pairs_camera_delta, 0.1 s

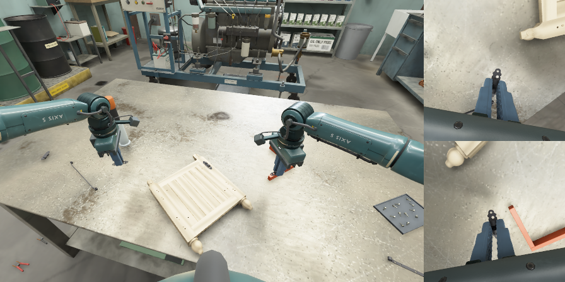R 215 94 626, 0 75 66, -24 -64 73, 9. L -311 64 648, 0 75 66, 24 64 -73, 9. Base. Head 0 41. Camera 580, 0 -75 -66

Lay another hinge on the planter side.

R: position x=-29 y=-2 z=+2 rotation rx=+0.0 ry=-18.8 rz=-15.7 grip=-1 | L: position x=+0 y=+0 z=+0 grip=-3 | base forward=+0 left=+0 turn_left=+0.0
